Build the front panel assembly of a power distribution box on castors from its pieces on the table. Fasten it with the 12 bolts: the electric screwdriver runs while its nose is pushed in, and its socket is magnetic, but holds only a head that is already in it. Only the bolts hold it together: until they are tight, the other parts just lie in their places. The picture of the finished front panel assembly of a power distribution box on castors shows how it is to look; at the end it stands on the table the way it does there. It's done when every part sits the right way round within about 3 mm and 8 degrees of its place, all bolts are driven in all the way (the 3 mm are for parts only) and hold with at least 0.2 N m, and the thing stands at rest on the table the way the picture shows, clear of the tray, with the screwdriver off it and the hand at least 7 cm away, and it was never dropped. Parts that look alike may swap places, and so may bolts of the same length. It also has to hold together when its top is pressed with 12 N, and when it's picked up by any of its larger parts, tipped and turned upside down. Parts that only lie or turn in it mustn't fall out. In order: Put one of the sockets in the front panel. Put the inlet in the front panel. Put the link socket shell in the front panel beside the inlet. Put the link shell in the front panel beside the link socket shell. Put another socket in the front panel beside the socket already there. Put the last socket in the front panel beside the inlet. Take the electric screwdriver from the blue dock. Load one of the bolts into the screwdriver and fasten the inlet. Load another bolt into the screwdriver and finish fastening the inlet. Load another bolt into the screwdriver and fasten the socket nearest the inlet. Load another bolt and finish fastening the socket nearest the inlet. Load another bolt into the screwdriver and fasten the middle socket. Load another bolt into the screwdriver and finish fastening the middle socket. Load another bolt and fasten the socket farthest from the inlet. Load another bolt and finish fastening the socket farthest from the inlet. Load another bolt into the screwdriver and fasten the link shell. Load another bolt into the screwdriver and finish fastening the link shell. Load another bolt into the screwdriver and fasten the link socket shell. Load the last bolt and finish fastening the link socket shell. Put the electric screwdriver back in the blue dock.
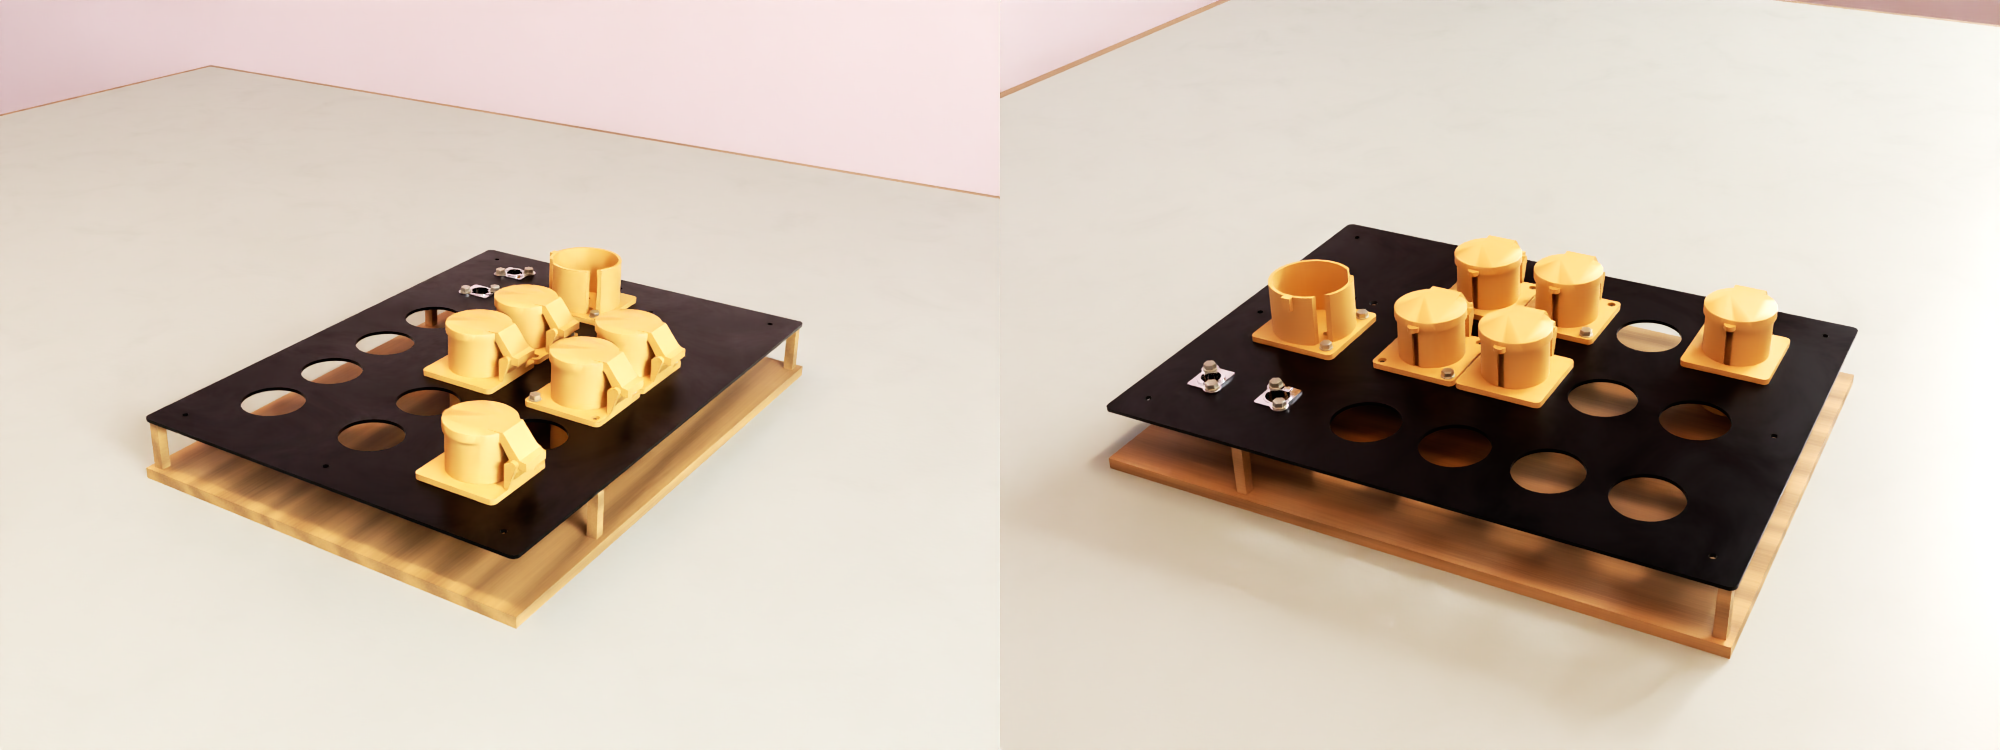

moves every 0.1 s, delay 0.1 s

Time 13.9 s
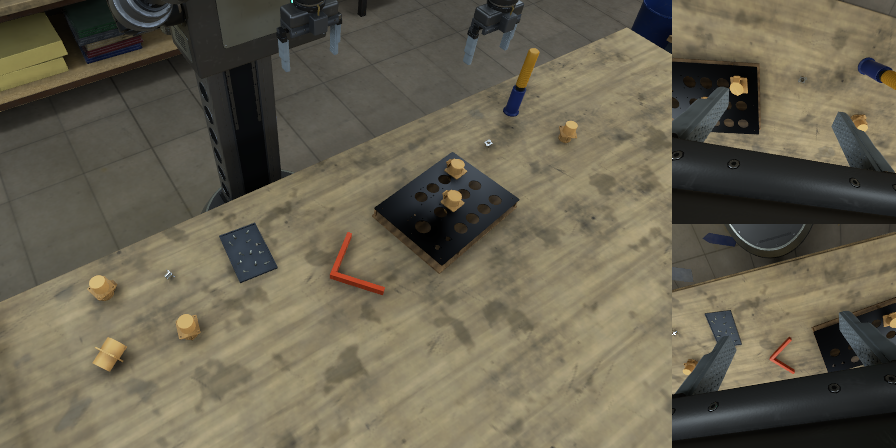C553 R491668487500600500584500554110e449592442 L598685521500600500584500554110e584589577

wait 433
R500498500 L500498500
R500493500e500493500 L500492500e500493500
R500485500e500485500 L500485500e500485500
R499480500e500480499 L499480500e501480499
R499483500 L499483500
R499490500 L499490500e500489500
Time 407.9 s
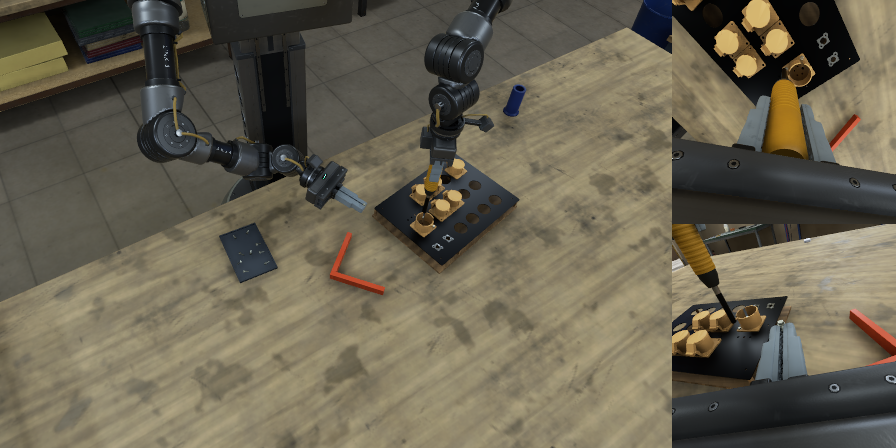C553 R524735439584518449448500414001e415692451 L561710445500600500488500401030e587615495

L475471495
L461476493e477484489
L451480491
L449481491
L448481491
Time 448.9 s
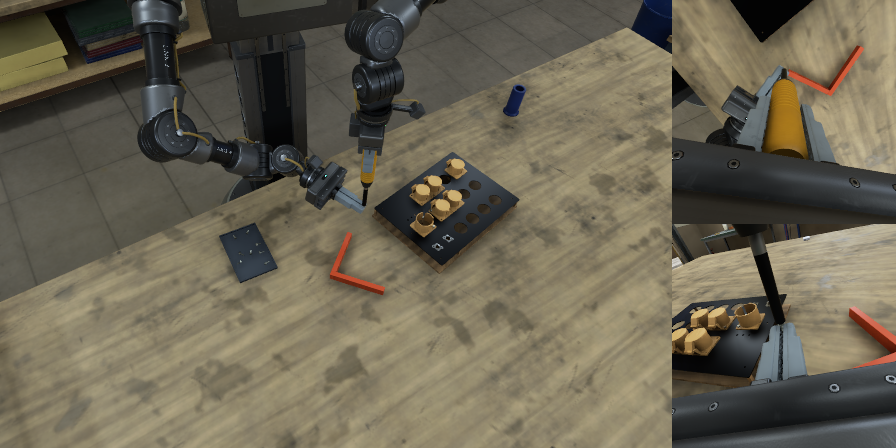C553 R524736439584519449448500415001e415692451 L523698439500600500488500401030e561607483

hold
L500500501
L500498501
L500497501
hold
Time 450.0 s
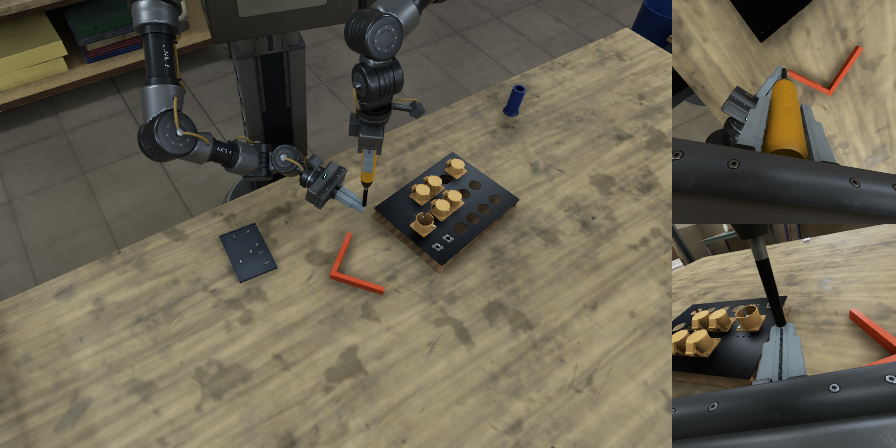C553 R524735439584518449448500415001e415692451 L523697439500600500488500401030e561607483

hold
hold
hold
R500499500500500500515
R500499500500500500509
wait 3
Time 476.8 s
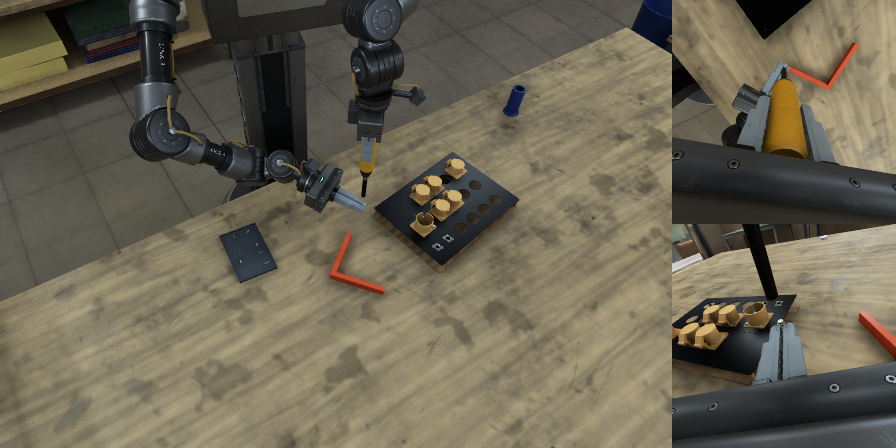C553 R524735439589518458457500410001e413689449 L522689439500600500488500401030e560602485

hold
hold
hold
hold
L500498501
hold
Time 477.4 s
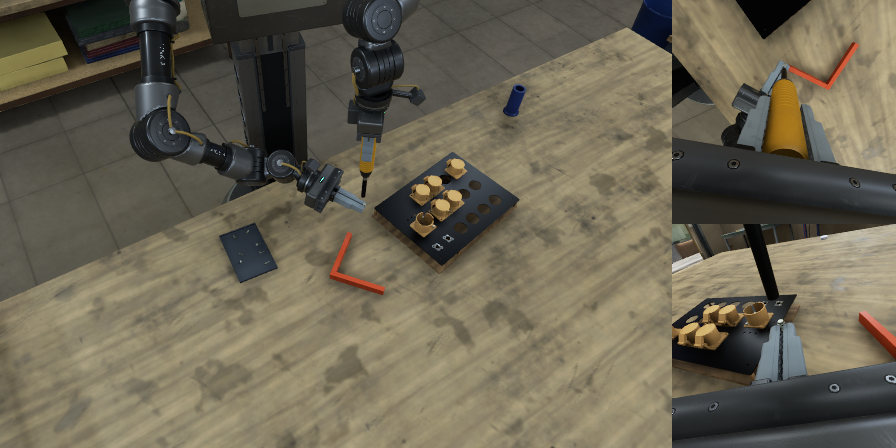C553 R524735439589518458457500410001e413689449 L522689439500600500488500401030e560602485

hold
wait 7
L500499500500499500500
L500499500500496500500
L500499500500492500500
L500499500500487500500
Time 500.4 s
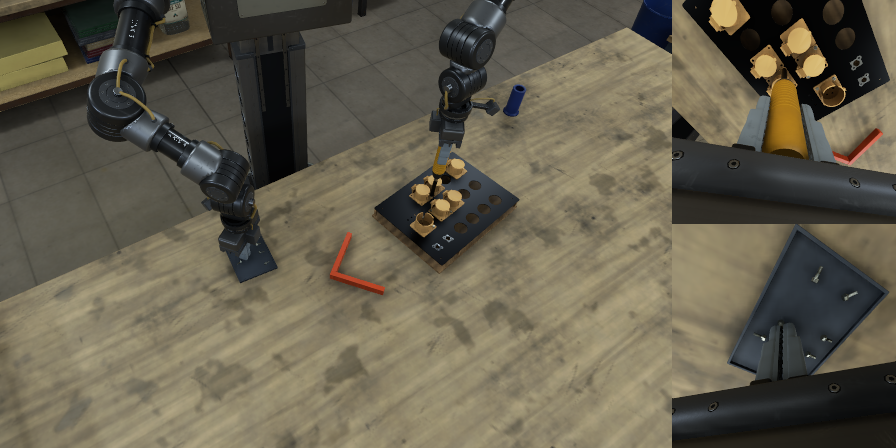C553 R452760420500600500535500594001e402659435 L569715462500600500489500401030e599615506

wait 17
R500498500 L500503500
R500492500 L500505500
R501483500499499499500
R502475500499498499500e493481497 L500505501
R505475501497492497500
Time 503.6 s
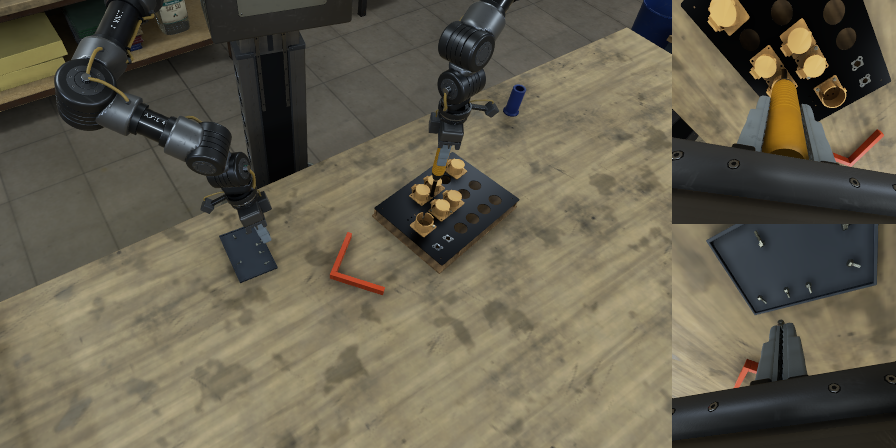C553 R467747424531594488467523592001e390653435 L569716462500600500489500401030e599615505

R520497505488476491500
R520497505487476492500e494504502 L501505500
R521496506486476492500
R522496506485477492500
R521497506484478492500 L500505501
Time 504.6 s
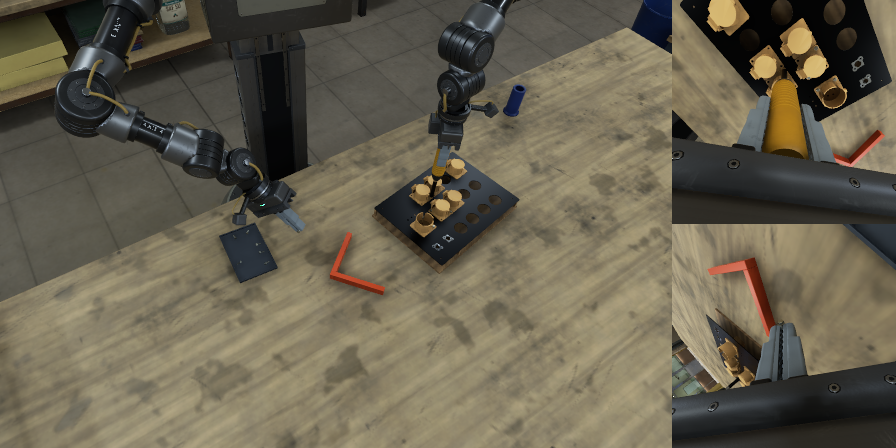C553 R487743429565573481430568521001e387660438 L569716462500600500489500401030e599616505

R522495506477484494500
R522496506476485494500
R522495506475486495500
R522496507474487496500
R523495506474488497500e517515503
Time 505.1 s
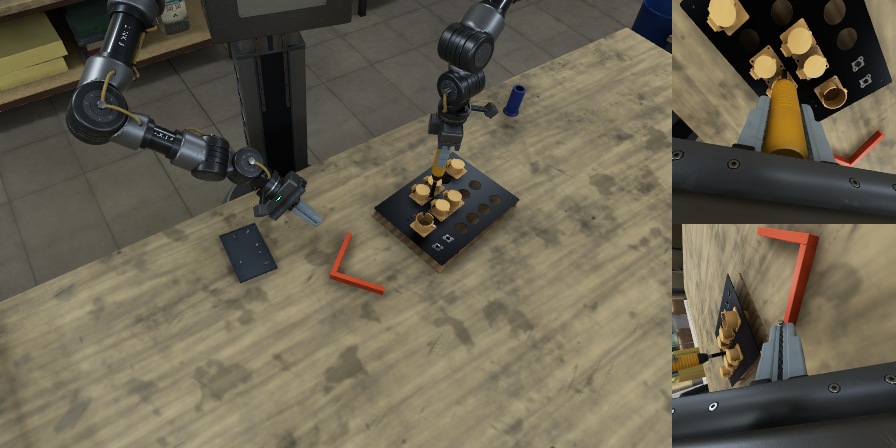C553 R498741432578558474437573474001e390668439 L569717462500600500489500401030e599616505

R523496506473490499500
R523496506472492499500
R523496506472495500500
R522495506472496501500
R522495506471497501500
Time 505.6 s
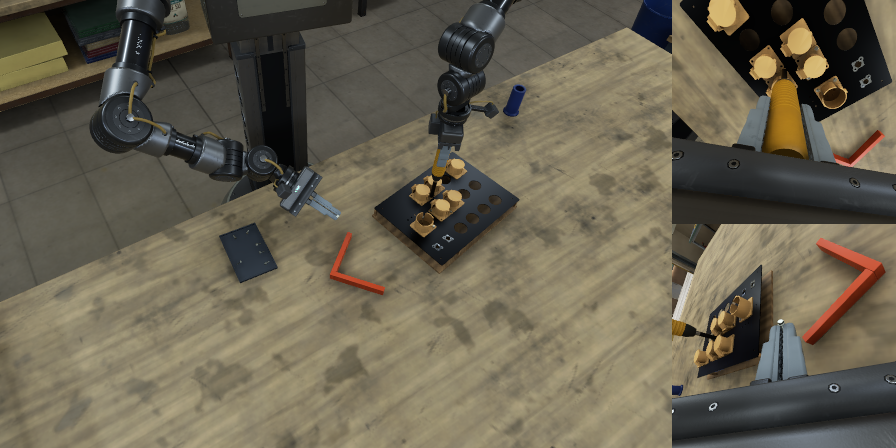C553 R510738435583542464445552434001e399676442 L569717462500600500489500401030e599616505

R522495505471498501500e524527515
R522495505472498501500
R520495504473499501500
R516497504478499501500
R511498503484499501500
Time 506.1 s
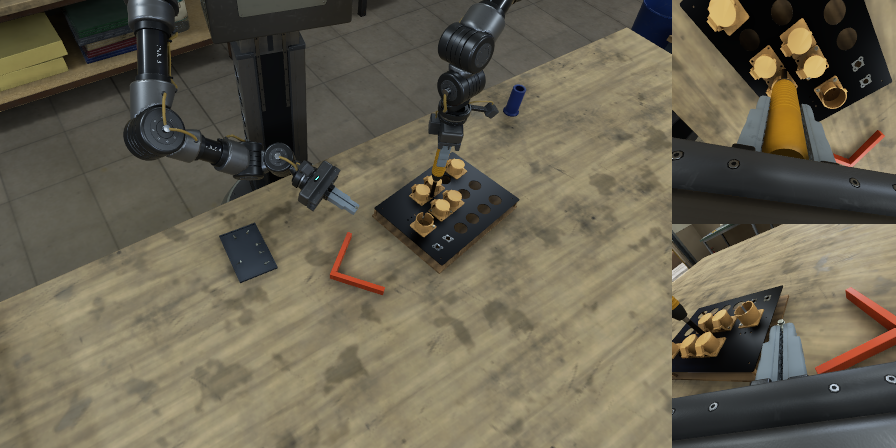C553 R520736438584524452448514416001e412687448 L569717462500600500489500401030e599616505

R506499501492500501500
R503500501497500500500
R501500500
R501500500
hold
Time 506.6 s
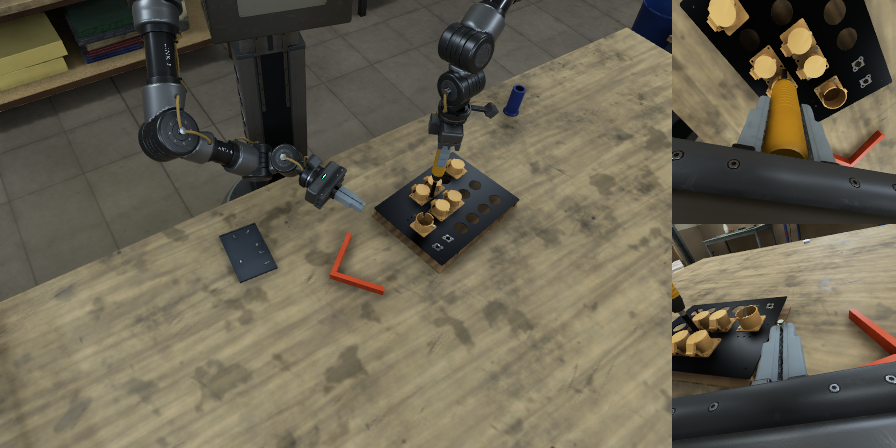C553 R523735439584518449448500415001e416691450 L569717462500600500489500401030e599616505

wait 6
L500502500
L500499500
L500496500
L501493501
L501488501
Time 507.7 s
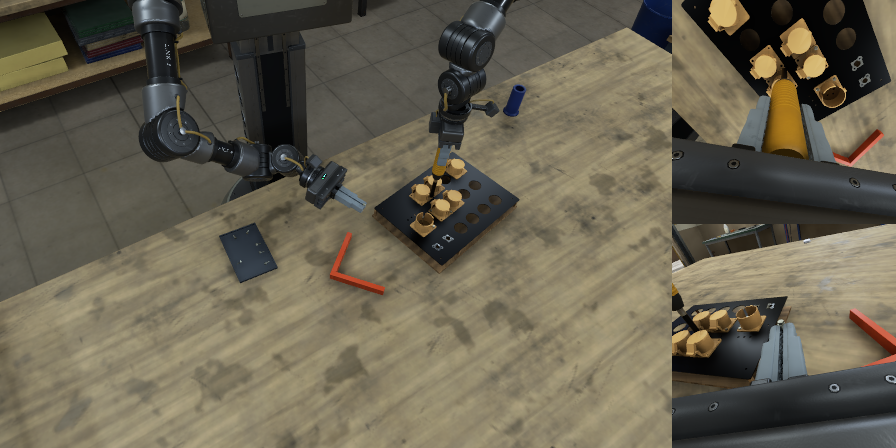C553 R524735439584518449448501415001e417691450 L569716462500600500489500401030e599615505

L502480500
L499473499
L495468497e494477503
L482470492
L468475485
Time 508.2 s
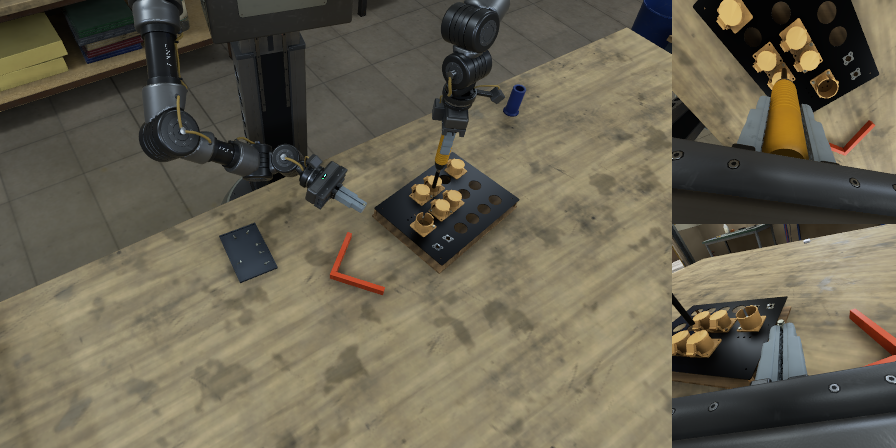C553 R524735439584518449448500415001e417691450 L568704461500600500489500401030e599609508

L457481479
L453483476
L452486476
L451486476e459491473
L452486477
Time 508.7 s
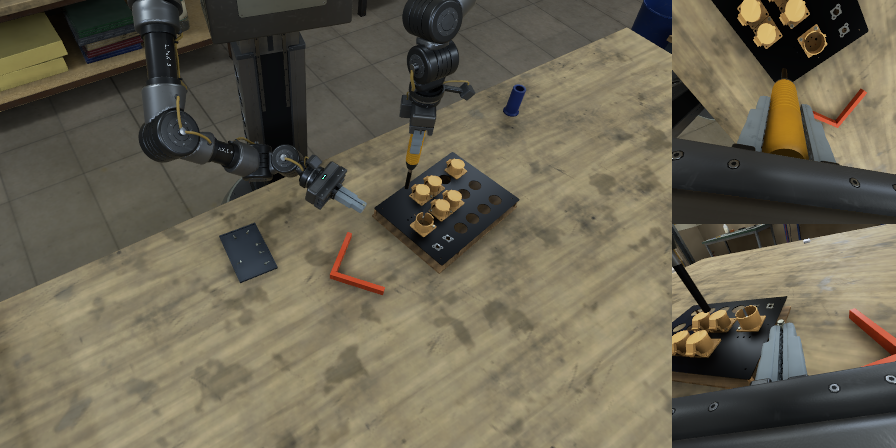C553 R524735439584518449448501415001e417691450 L547696451500600500488500401030e584603497

L452485476
L456487479
L462489482
L473492487
L483495492
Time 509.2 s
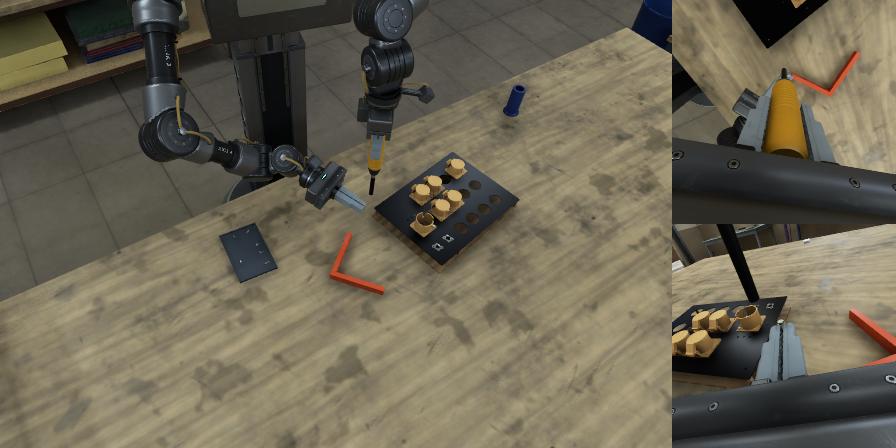C553 R523735439584518449448501415001e417691450 L525690441500600500488500401030e564601487

L492497497
L497498499
hold
hold
hold
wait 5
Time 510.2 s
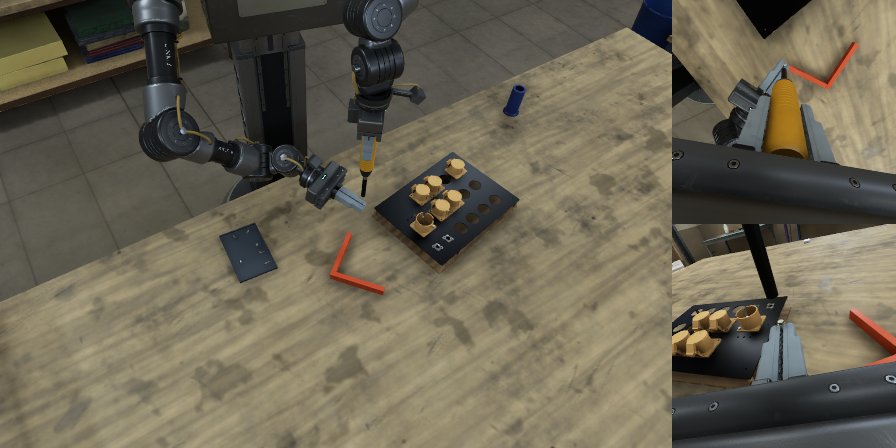C553 R524735439584518449448501415001e417691450 L522689439500600500488500401030e560600485

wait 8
L499500500
L500503500
L501508500
L502512500
L503513499
L503510499
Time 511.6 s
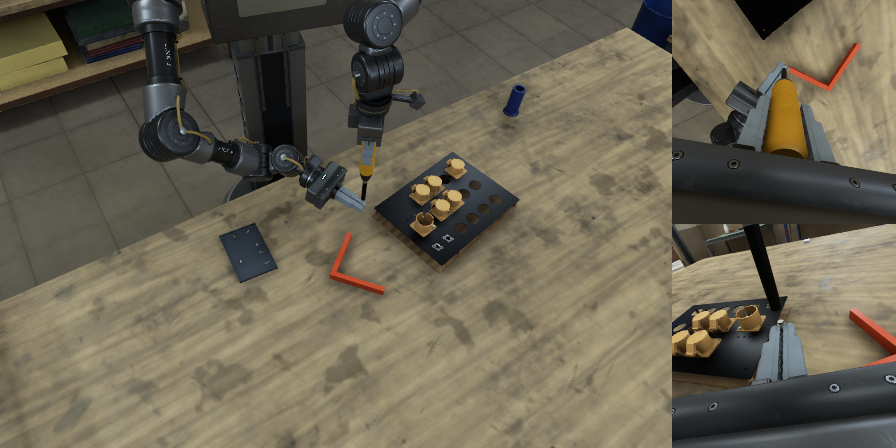C553 R524735439584518449448501415001e417691450 L522693439500600500488500401030e560603484

L502506500
L500504500
Le497499500
L500502500
R500499500 L500501501
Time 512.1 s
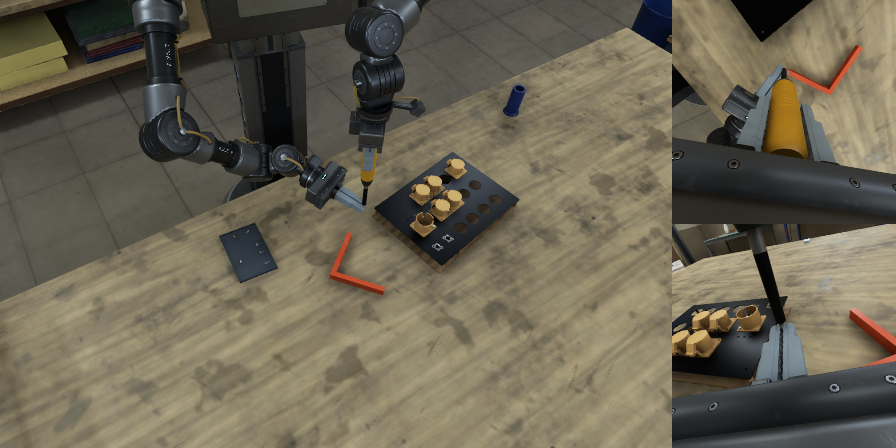C553 R524735439584518449448501415001e417691450 L523696439500600500488500401030e560605484

L500503501
L500504501
L500506501
L499507501
R500497500499500499500
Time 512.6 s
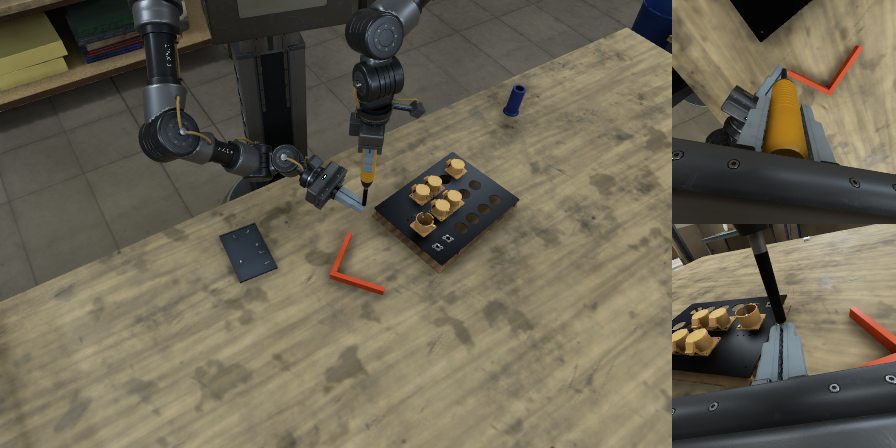C553 R524736439584519449448500415001e417691450 L523697439500600500488500401030e560605484

L500503501
L501500501
L500499501
L500498501
hold
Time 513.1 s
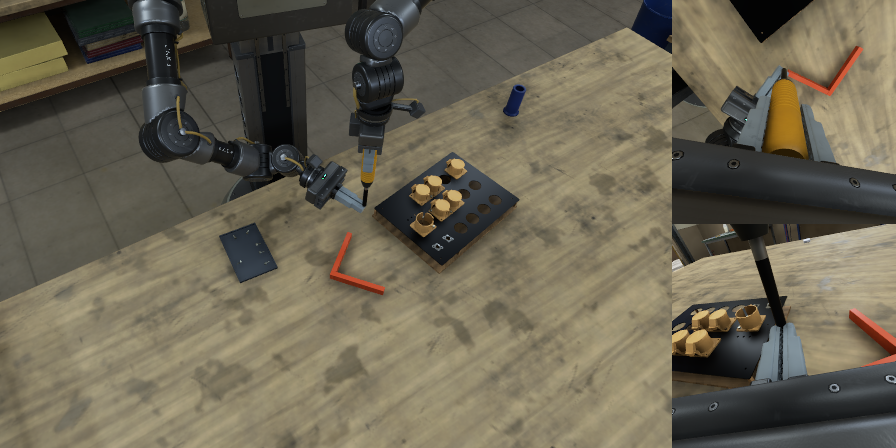C553 R524735439584518449448500415001e417691450 L523697439500600500489500401030e560605483

hold
L499500500
hold
hold
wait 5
R500500500500500500514
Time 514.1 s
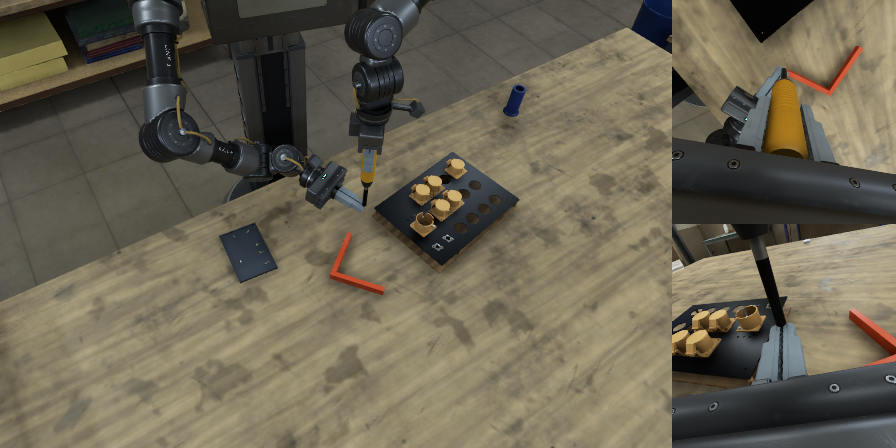C553 R524735439584518449448500415001e417691450 L523697439500600500488500401030e560605483

R500500500500500500508
hold
R500500501
hold
hold
hold
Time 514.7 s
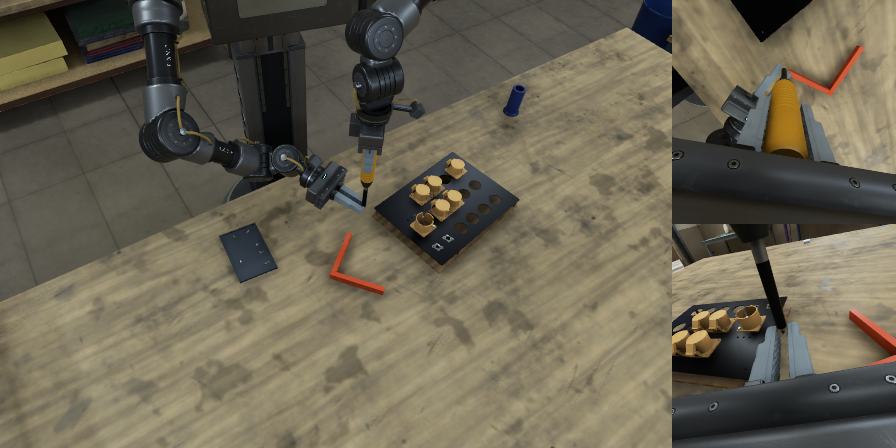C553 R524735439584518449448500415010e417691450 L523697439500600500488500401030e560606483

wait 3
L500498500
L500496500
L500493500
L500491500
L500490501
L499491501
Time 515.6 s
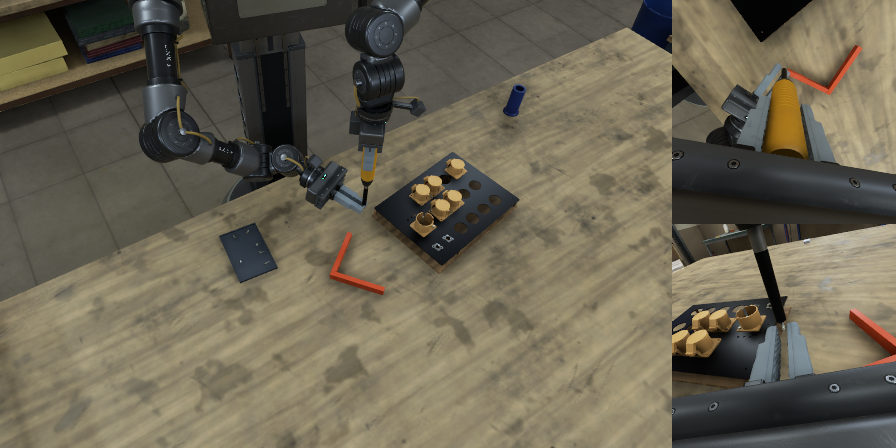C553 R524735439584518449448500415009e417691450 L523696439500600500488500401030e560604484

L499493501
hold
L500498500
hold
hold
hold
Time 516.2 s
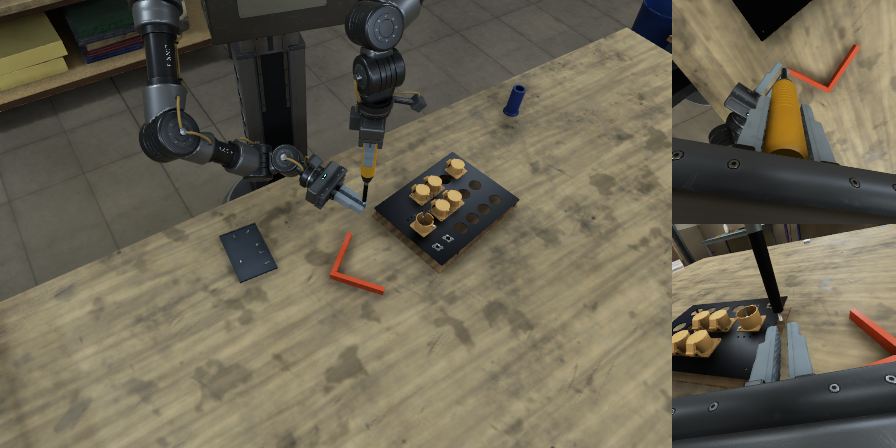C553 R524735439584518449448500415009e417691450 L523693439500600500488500401030e560603484

hold
hold
hold
hold
hold
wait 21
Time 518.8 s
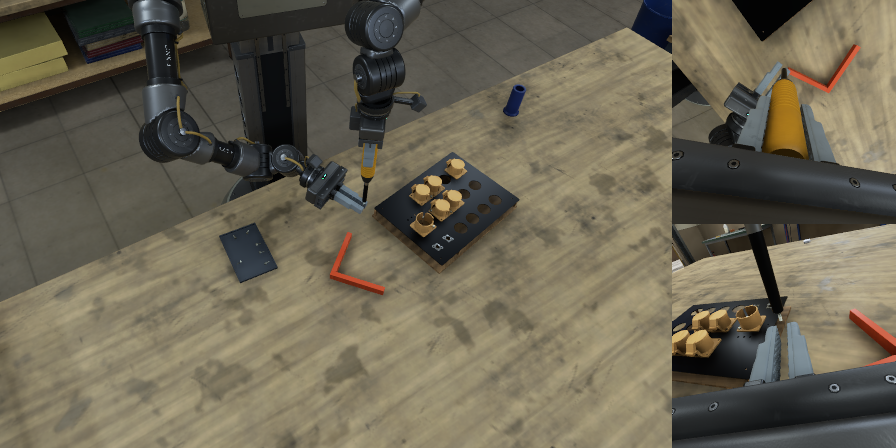C553 R524735439584518449448500415009e417691450 L523693439500600500488500401030e560603484

hold
hold
hold
hold
hold
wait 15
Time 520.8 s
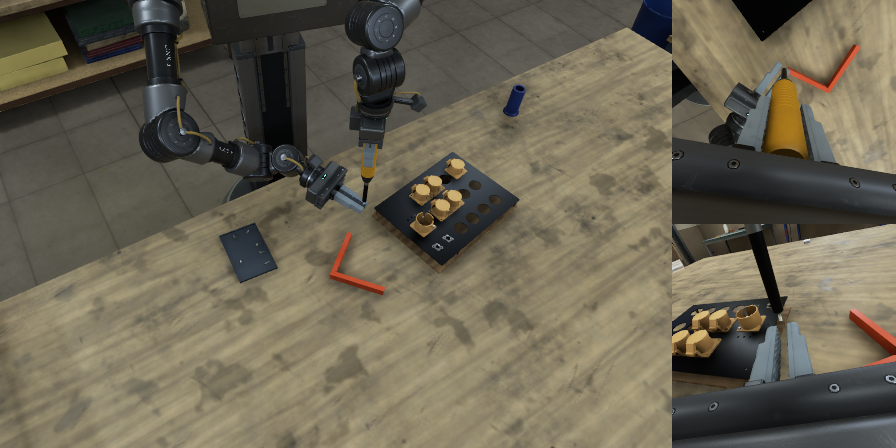C553 R524735439584518449448500415009e417691450 L523693439500600500488500401030e560603484

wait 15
R499499501 L501499501
R494499503e492503502 L504498504
R488498505501500501500 L509498508
R479499507503501503500 L517497514
R472501506505502506500 L525499520
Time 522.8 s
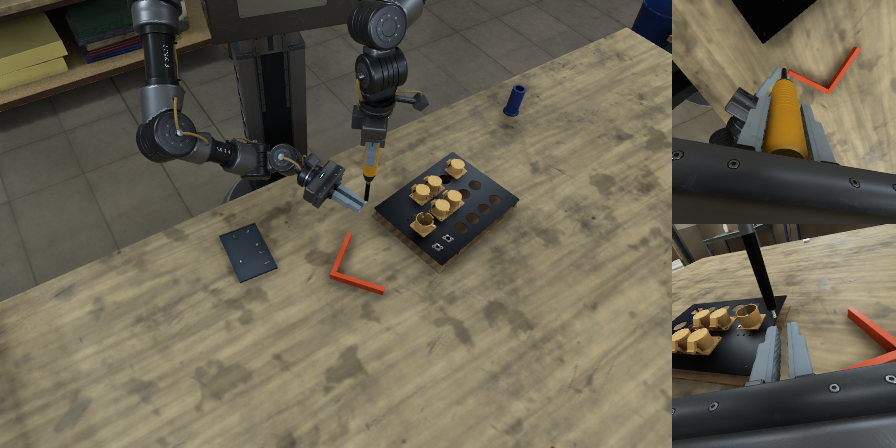C553 R521735440584519449448500415009e414692451 L525693440500600500488500401030e562603485

R467505501509504510500 L533503525
R466507497512505513500 L538508528e537499521
R466508495513505514500 L540510530
R465509495514505514500 L539510530
R464508495514505514500 L538510529
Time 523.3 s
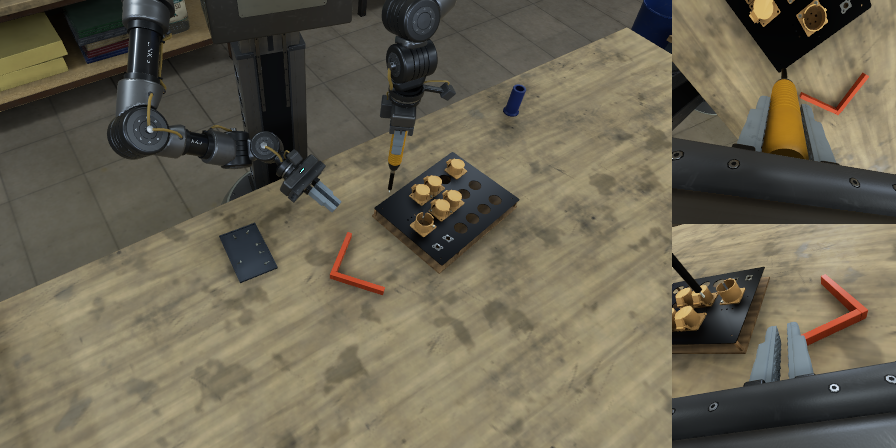C553 R506737440576540448442504419009e401684446 L541696452500600500488500401030e579602494

R463508495514505515500 L534512526
R463508495514505515500 L524517519
R462508495514505515500 L513522511
R462508495514506516500e498463487 L504523504e503513497
R462508495514506516500 L501521501
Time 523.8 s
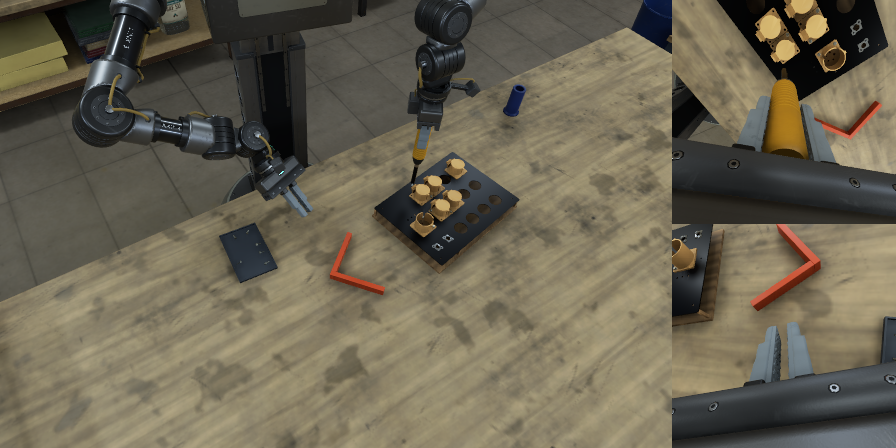C553 R488741438559567455434508425009e391668440 L555704462499600500488500401030e593608503

R461508495515506516500 L500516501
R461508496515506516500e507470492 L502512501
R461507496515506516500 L501507501
R461507497514506516500 L501504500
R461507497514506516500
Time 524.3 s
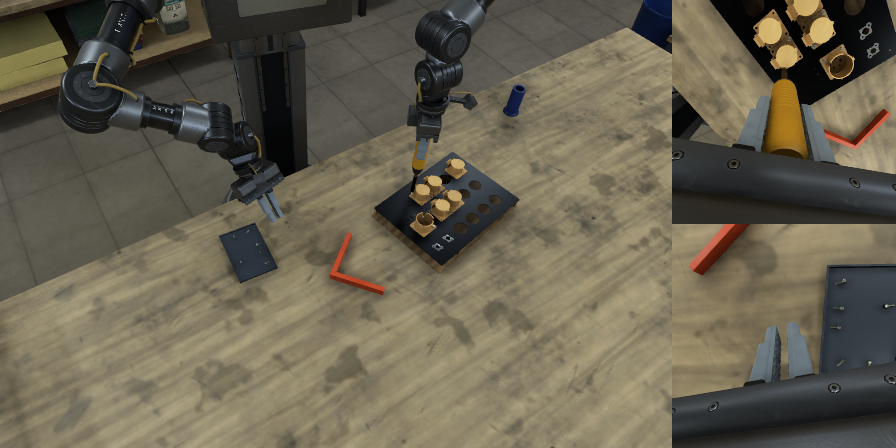C553 R470745437536588470425508434009e392654435 L556712463500600500489500401030e594612501

R461507497514506516500 L500500500
R462506497514505516500
R462507498514505515500e504488498
R466510498513505513500
R472513499511504511500
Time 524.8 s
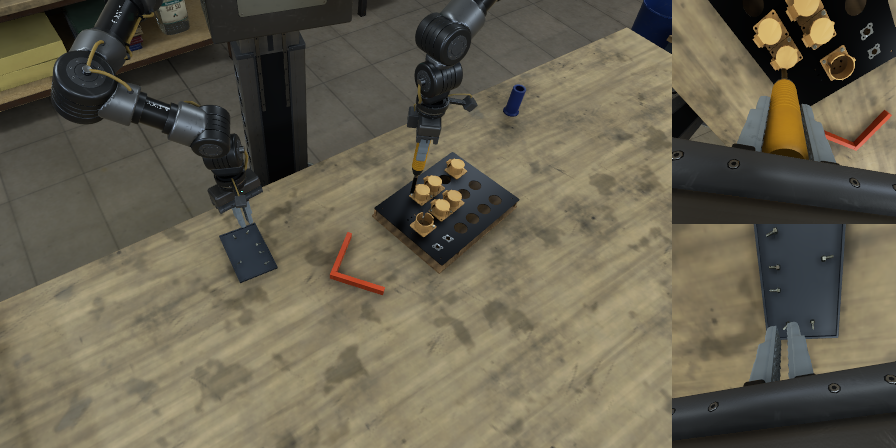C553 R451748436510599490418503442009e392647434 L556713463500600500489500401030e594613501

R483515499506503507500
R493514499502501503500
R499509500
hold
hold
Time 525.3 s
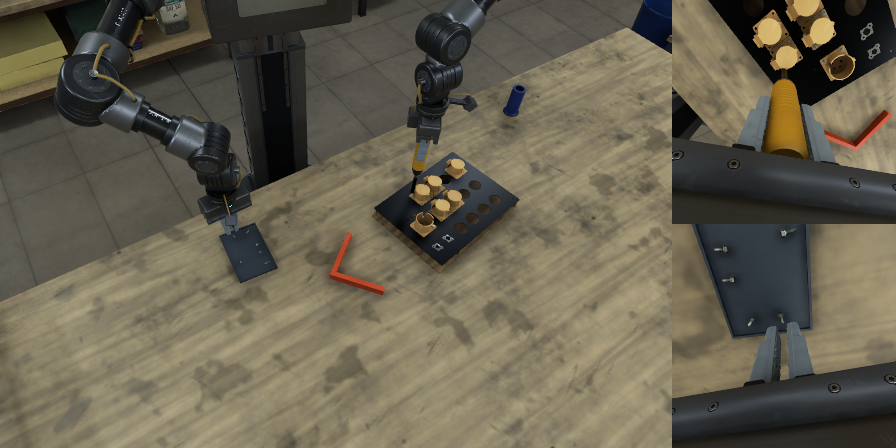C553 R443755435500600500416500446009e393649434 L556713463500600500489500401030e594613501

hold
hold
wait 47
R501502498500501500500 L499501500
R503504495500503500500 L499503500
R506506492500505500500 L499503500
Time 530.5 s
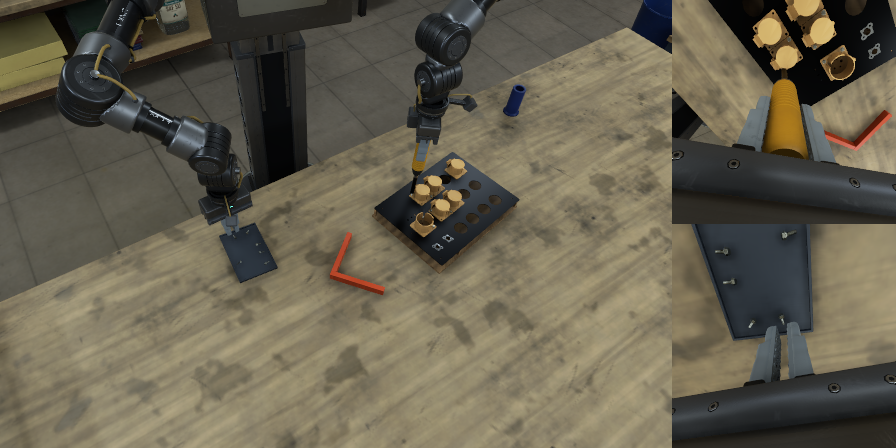C553 R443755435500600500415500447009e394649434 L556713463500600500488500401030e594613501

R507507491500506500500 L500501500
R505507493
R502505496500502499500 L500499501
R501504499 L500499501
R500504500
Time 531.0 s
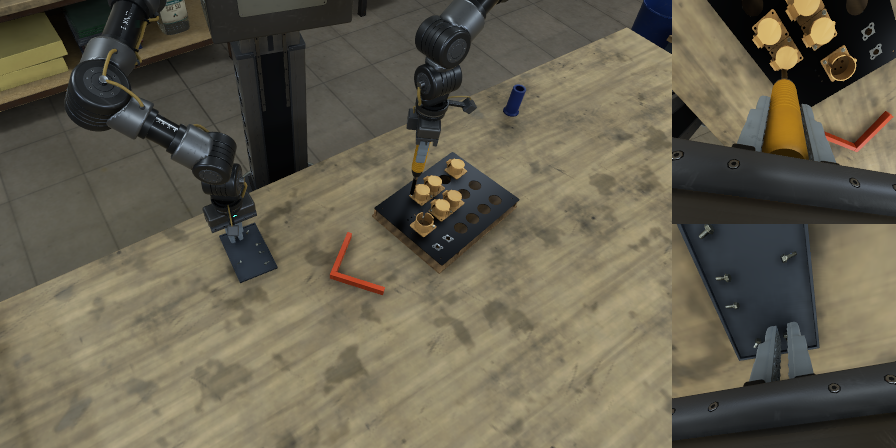C553 R446758431501600500412501453009e396652434 L556714463500600500489500401030e594614500

R500505500
R499505500
hold
hold
hold
hold
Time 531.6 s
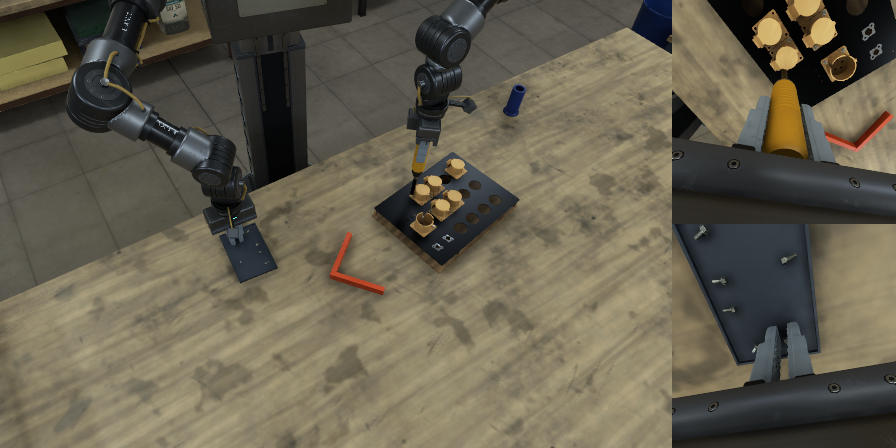C553 R446760431501600500412501452009e396653435 L556714463500600500489500401030e594614501

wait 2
R500501501500500500497
L499501500
L500503500
R500501501 L500504500
L500503500
hold
R500501500
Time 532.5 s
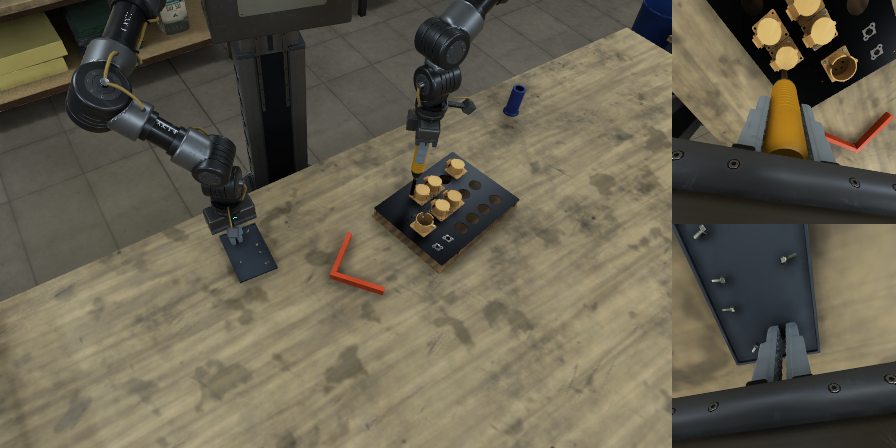C553 R446760431501600500412501452006e396653435 L556715463500600500489500401030e594615500

R500500497
R500500495
R500500493
R501500494500500500504
R501501495
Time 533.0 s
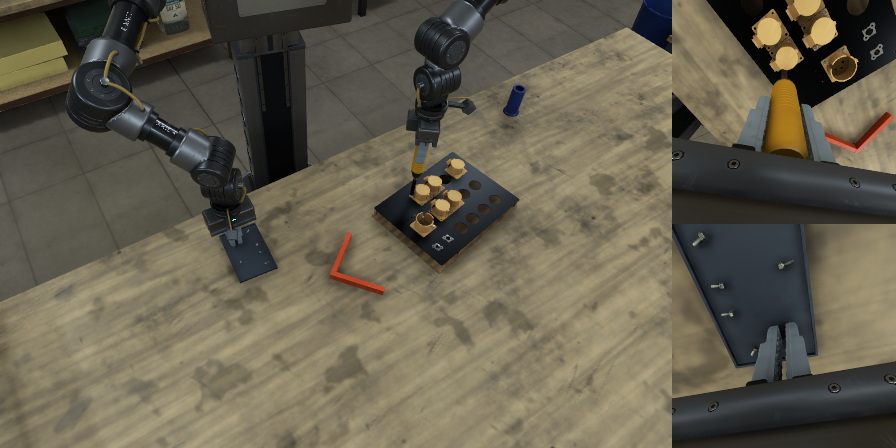C553 R445760430501600500412501453006e397653435 L556715463500600500489500401030e593615500

hold
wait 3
R500500500
R500497500
R499494501
R497491505
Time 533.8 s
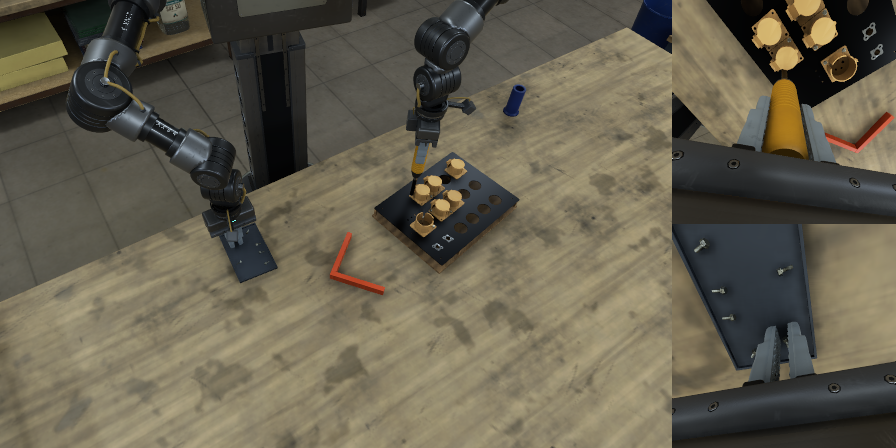C553 R446759429501600500412501453010e397653435 L556715463500600500489500401030e593615500

R495489509
R494490510
R495492508
R497496505
hold
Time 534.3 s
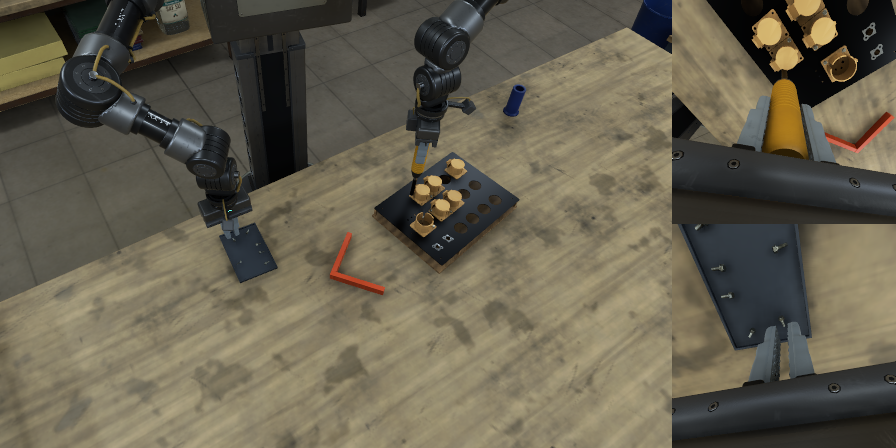C553 R443755433501600500412501452010e393650435 L556715463500600500489500401030e593615500

hold
R500500500
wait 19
R500503500500499500500
R500507501500496501500
R499510501500495501500
R500510501500494500500
